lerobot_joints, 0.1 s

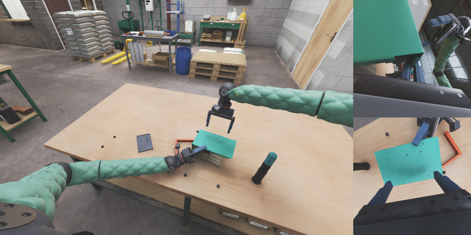R joints 89 24 -103 87 -77 81 -110, 789 -2 199, -25 4 -97, 15 99 0, 110. L joints 30 45 -68 107 54 28 -114, 691 48 118, 58 -77 28, -35 7 93, 9. Torso joints 749. Base. Camera 147 29 759, 74 24 -63, 31 -95 0
{"right_j1.pos": 89.0, "right_j2.pos": 24.2, "right_j3.pos": -102.5, "right_j4.pos": 87.4, "right_j5.pos": -76.5, "right_j6.pos": 81.4, "right_j7.pos": -110.5, "right_grip.pos": 100, "left_j1.pos": 29.8, "left_j2.pos": 45.2, "left_j3.pos": -68.5, "left_j4.pos": 106.5, "left_j5.pos": 54.2, "left_j6.pos": 28.4, "left_j7.pos": -114.2, "left_grip.pos": 8, "t1.pos": 748.8, "forward.pos": 0.0, "left.pos": 0.0, "turn_left.pos": 0.0}

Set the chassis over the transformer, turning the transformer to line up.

{"right_j1.pos": 88.9, "right_j2.pos": 24.2, "right_j3.pos": -102.5, "right_j4.pos": 87.4, "right_j5.pos": -76.5, "right_j6.pos": 81.4, "right_j7.pos": -110.5, "right_grip.pos": 100, "left_j1.pos": 29.8, "left_j2.pos": 45.2, "left_j3.pos": -68.5, "left_j4.pos": 106.4, "left_j5.pos": 54.0, "left_j6.pos": 28.8, "left_j7.pos": -114.2, "left_grip.pos": 0, "t1.pos": 749.0, "forward.pos": 0.0, "left.pos": 0.1, "turn_left.pos": 0.0}
